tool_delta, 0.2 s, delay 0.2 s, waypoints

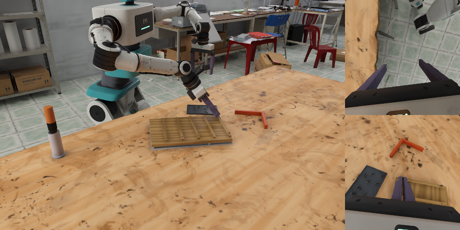R 189 533 1063, 59 80 7, 17 -3 -99, 6. L 179 518 1612, 1 100 0, -84 0 55, 116. Base. Camera 580, 0 45 89, 100 0 0

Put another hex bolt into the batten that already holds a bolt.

R499500502500500501494 L501499500500500501500 B500500500
